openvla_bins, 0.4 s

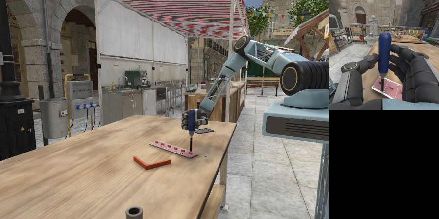R 140 65 1126, -35 15 -92, -94 -6 35, 25, tips 0 -26 175, 30 23 177, 0 23 177, -30 23 177. Base. Camera 1177, 0 -99 -16

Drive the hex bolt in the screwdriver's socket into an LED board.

128 129 128 128 128 128 17 128 128 128 128 128 128 128 128 128 128 128 128 128 128 128
